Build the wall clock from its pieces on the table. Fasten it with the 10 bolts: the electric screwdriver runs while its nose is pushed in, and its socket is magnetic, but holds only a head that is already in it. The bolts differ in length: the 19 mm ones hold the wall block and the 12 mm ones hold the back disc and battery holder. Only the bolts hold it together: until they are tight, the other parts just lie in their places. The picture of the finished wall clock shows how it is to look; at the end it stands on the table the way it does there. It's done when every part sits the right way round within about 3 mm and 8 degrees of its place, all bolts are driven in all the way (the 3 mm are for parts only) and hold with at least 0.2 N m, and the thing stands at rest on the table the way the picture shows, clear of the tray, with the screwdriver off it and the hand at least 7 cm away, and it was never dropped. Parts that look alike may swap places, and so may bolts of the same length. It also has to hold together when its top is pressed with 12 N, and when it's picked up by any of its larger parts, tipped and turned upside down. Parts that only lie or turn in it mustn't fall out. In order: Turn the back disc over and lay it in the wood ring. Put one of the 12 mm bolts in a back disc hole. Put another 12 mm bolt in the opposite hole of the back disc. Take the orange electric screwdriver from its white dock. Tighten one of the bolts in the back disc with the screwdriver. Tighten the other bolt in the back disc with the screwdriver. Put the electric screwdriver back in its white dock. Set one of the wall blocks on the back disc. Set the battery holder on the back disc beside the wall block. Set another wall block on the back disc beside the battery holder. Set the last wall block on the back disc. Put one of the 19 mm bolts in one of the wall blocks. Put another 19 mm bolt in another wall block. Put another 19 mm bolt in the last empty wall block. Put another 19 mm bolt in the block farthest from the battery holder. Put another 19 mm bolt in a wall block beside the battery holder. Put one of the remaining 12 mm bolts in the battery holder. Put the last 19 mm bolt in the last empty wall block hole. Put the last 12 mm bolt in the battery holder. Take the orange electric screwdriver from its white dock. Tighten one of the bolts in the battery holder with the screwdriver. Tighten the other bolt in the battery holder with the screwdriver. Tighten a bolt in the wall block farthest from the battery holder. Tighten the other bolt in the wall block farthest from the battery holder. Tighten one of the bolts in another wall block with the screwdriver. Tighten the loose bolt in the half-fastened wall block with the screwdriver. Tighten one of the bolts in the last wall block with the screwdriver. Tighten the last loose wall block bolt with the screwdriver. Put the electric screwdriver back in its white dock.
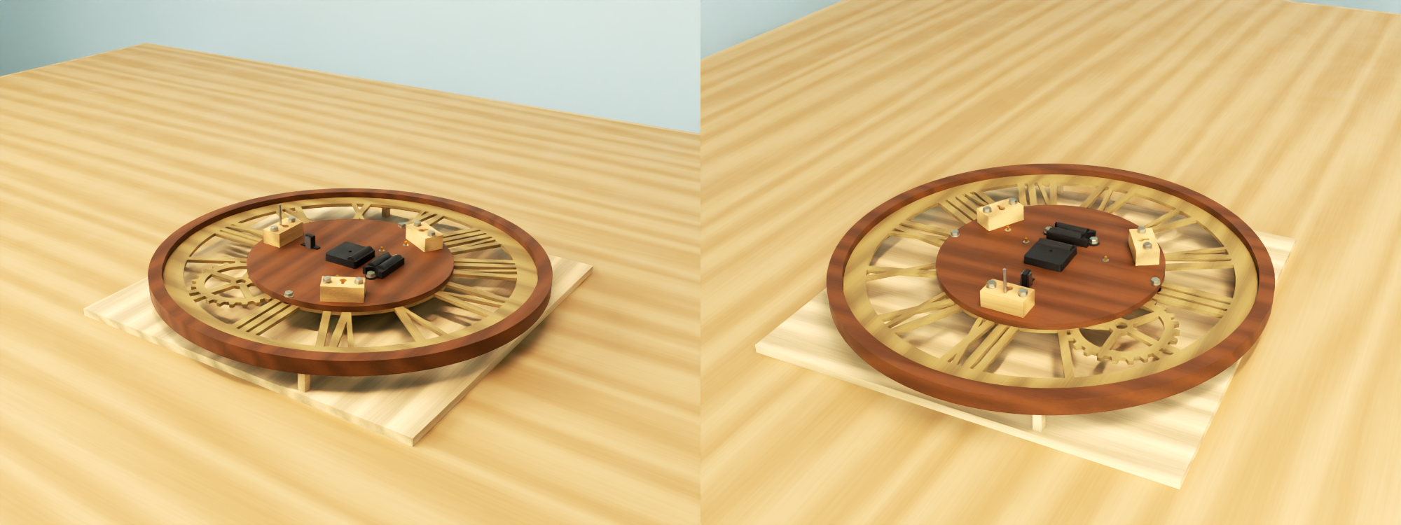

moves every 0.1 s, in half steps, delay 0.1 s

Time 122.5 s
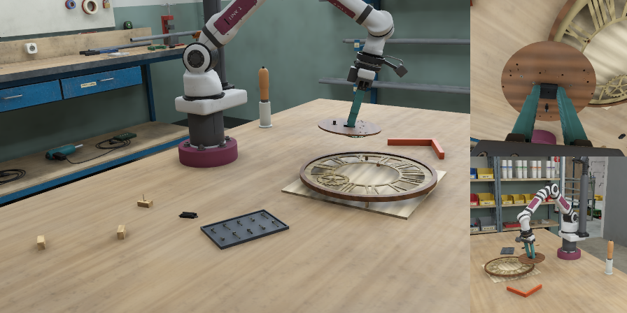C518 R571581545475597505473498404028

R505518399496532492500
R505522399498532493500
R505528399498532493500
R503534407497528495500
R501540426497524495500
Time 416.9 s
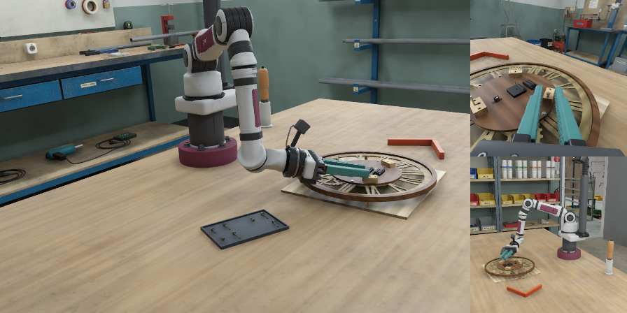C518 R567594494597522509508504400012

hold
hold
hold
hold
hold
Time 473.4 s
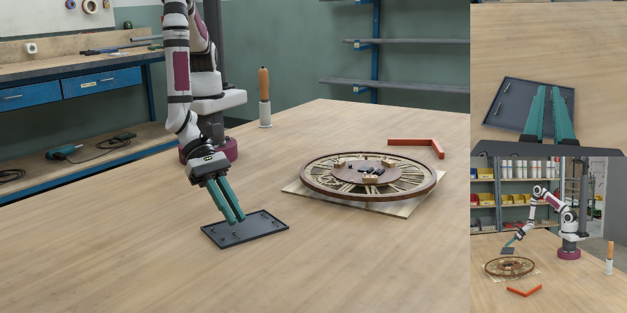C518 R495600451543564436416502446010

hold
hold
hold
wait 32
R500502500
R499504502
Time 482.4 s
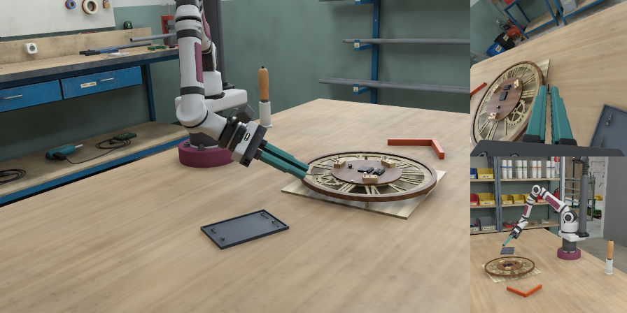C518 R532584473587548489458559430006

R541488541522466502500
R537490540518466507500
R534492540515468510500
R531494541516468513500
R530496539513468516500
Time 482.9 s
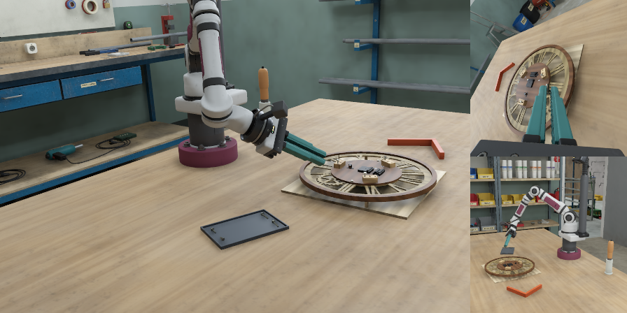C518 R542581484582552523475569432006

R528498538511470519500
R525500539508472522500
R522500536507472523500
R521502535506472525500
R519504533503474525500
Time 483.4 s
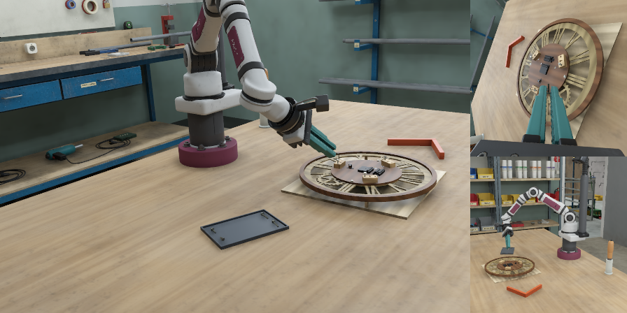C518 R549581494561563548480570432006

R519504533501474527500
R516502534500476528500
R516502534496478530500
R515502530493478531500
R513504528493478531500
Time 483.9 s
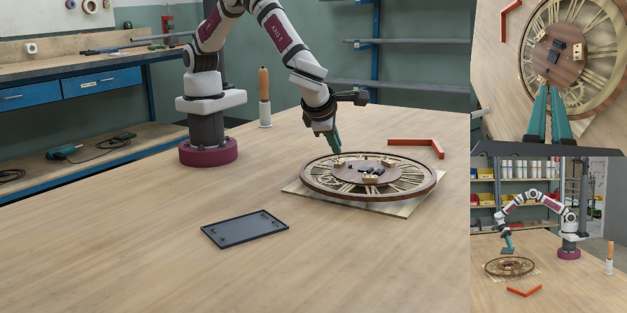C518 R553582503530576558478564427006

R513504528492480529500
R510504529489482530500
R510506529488484531500
R510506529486484530500
R510504526485484529500
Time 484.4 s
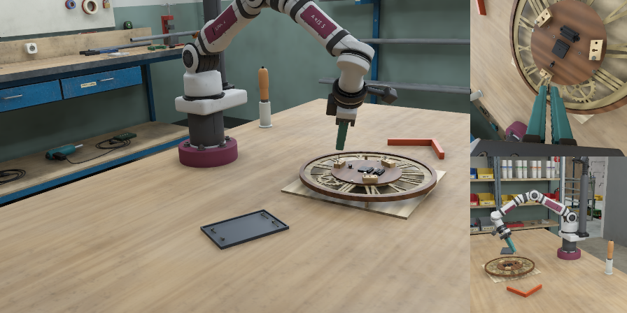C518 R556583510498585552475550417006

R508504525482484529500
R508506525481484531500
R510506523479486529500
R506508521477486528500
R506510521477486525500
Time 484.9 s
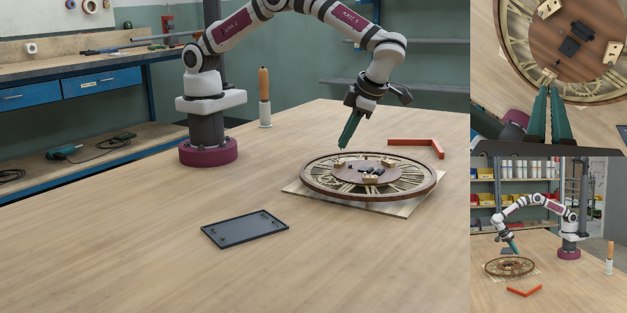C518 R558585517468588535477528407006

R508512522476486524500
R506512521474488523500
R506514518476488520500
R504518514483490515500
R504524508491496508500
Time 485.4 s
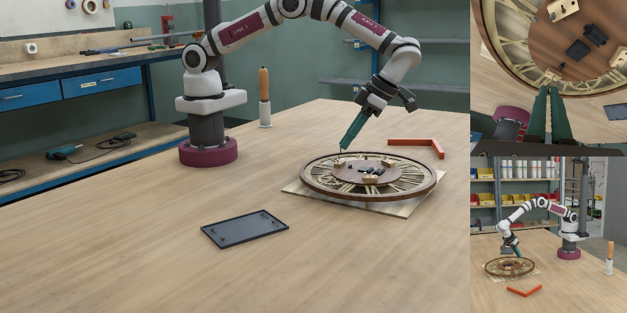C518 R560588522447584511485503401006

R502522504496498505500
hold
hold
R500500500
hold
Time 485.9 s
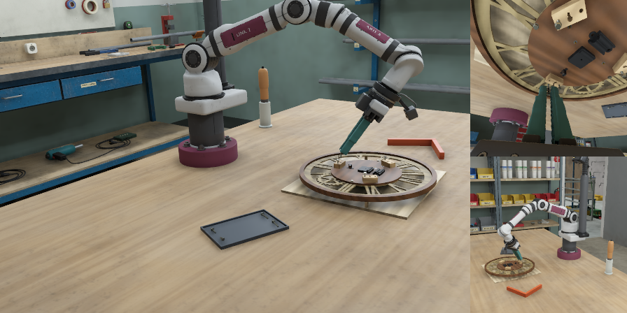C518 R560591522444583507487500401006

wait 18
R500502500
R501504498
R503506497
R503504497
hold
hold
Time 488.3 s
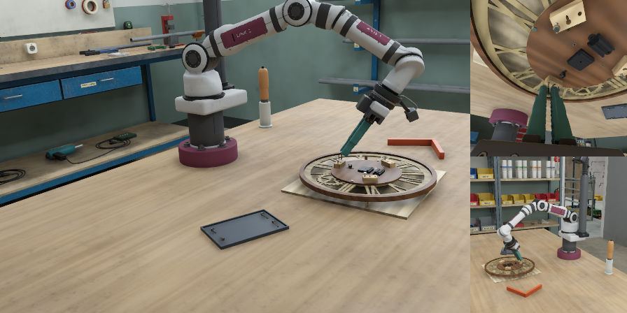C518 R561592522444583508487500401006

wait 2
R500504500
R500508500
R502508501
R502506501
R502506501
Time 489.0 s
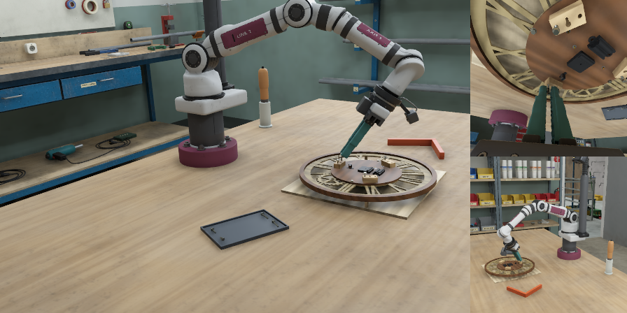C518 R561593522444583508487500401006

R500506500
R500506500
R500506500
R500504500
hold
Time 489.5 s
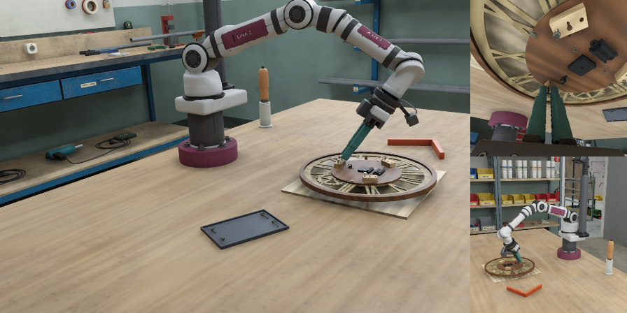C518 R561595522444583508487500401006

hold
hold
R500500500500500500514
R500500500500500500504
hold
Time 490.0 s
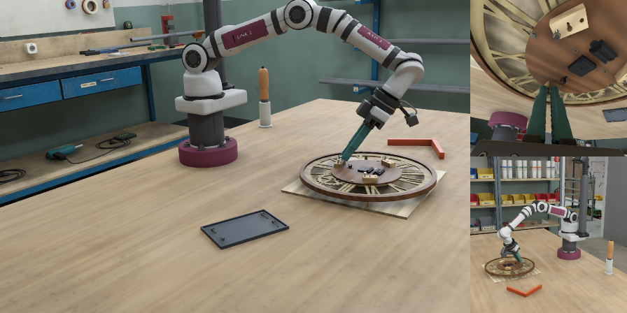C518 R561595522444583508487500401006

hold
hold
hold
hold
hold
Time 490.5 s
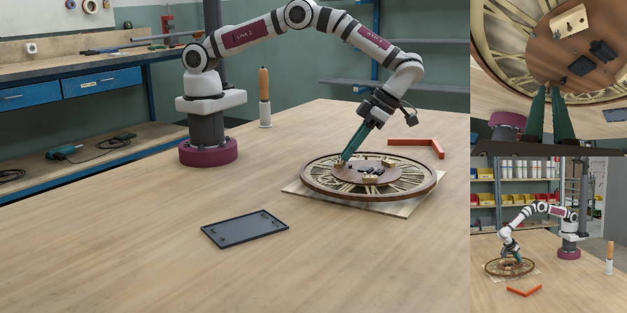C518 R561595522444583508487500401010

hold
hold
hold
hold
hold
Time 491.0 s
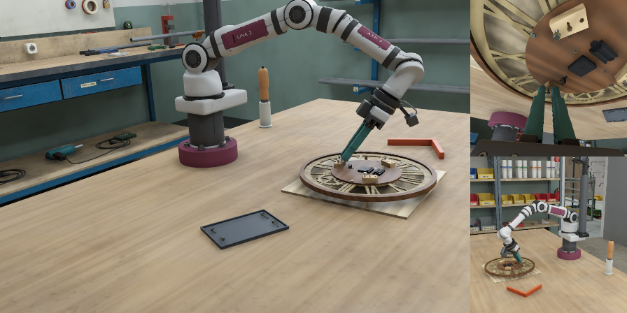C518 R561595522444583508487500401010

hold
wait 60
R500494500
R500476500
R501462498503504497500
R503462497505514491500
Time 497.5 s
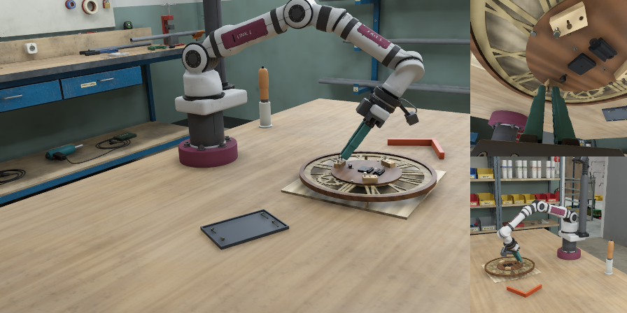C518 R561593522445583507487500401010

R499468494508524486500
R498480493511528483500
R496488492511528483500
R496492492513528484500
R496492492511530486500
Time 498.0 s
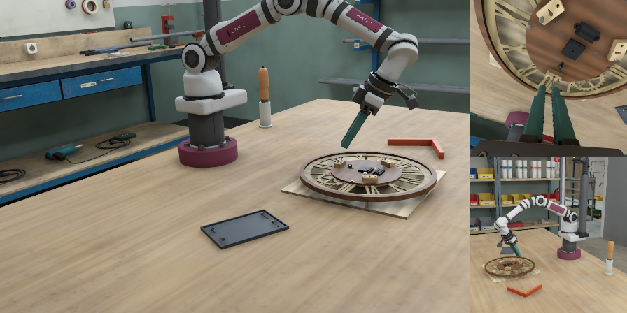C518 R561586521458588523469510406010

R499494492510530485500
R499494492510530485500
R498496490510530485500
R498496490510530485500
R498494490508530486500
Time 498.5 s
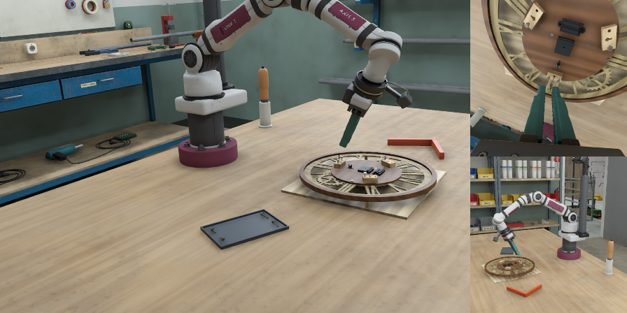C518 R560585518479589540447524419010

R498494490508532486500
R497494487508532486500
R497494487507532488500
R497494487506532489500
R497496487506532489500
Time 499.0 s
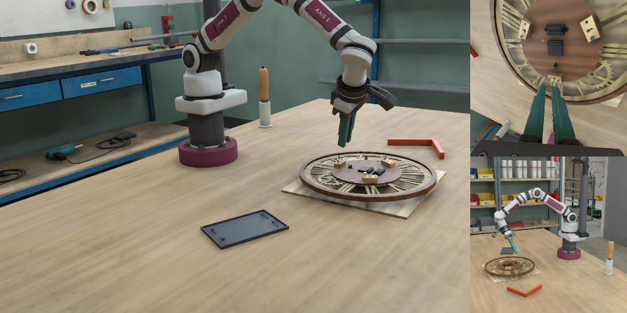C518 R560583516504587549430537439010

R496496486507532488500
R496496486509532489500
R497496485508532491500
R497496485506532492500
R496496486505534494500
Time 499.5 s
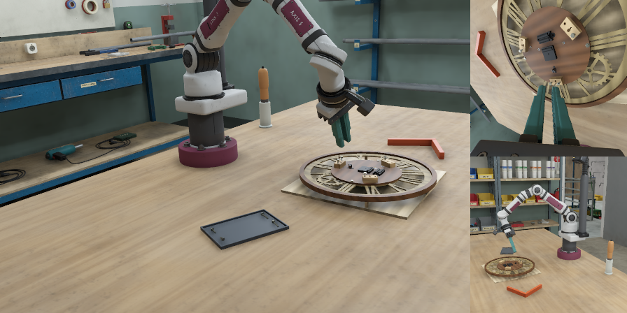C518 R559582512527582550420548464010

R494496485503534493503
R494496482503534493500
R494496482505534494500
R493498484504532495496
R491498482504534495495
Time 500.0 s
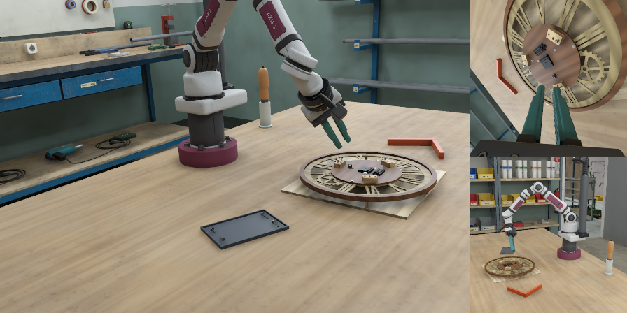C518 R557581508547578542416554493013

R491498482504534495500
R489498481503534497500
R491498480501534498500
R489500478501534498500
R489500478501534498500
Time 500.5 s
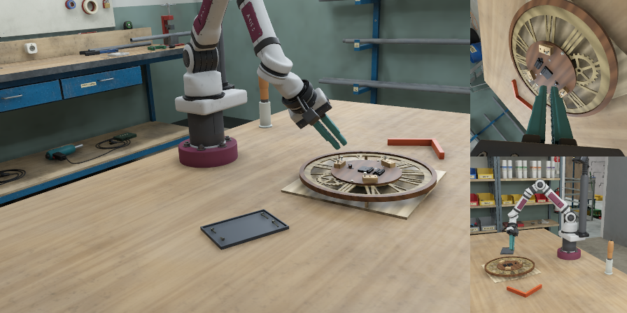C518 R555580503560575527420557520006

R486500479500536500500
R486500479500536503500
R485502477500534503500
R485502477499534504500
R482502478499534504504
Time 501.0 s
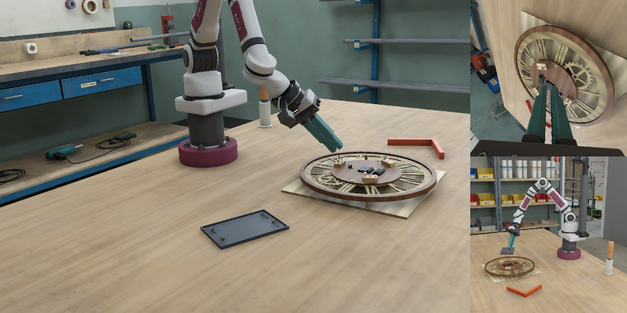C518 R552581497566575508431557544006

R480502476498534506504
R480504476498536506504
R479504478498534506497
R476506478498534509500
R475506477500534510500
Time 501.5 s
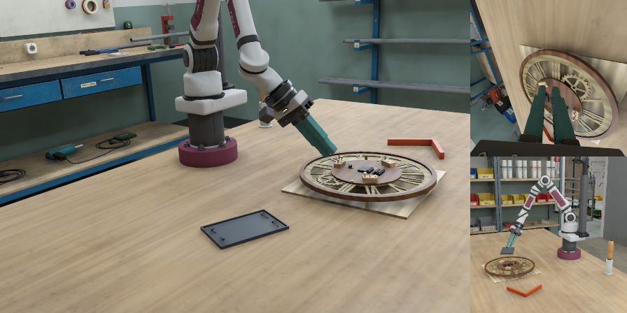C518 R546582491562578486445555563007

R475506477500534510503
R473506476500534510500
R475506477500534510495
R474506479501532511500
R472506480501530511500
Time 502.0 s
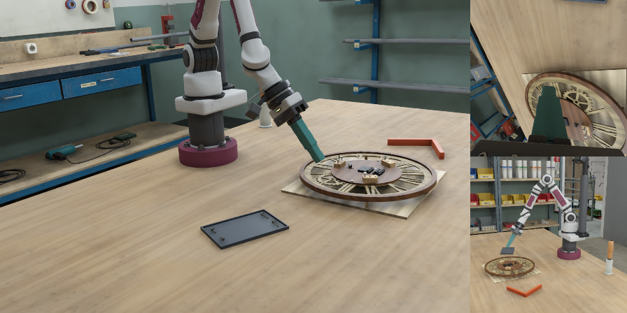C518 R540583485548582469463551578000

R475506483502528510500
R480508486502524507500
R482506488502522507500
R480506489502520507500
R480506489503520505500
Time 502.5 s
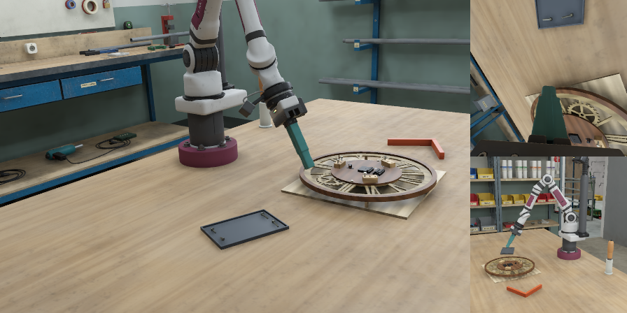C518 R534585481533586461479547586000

R482506491503520505500
R483504489505522507500
R483506489505522507500
R482506491505522507500
R482506491506522505500
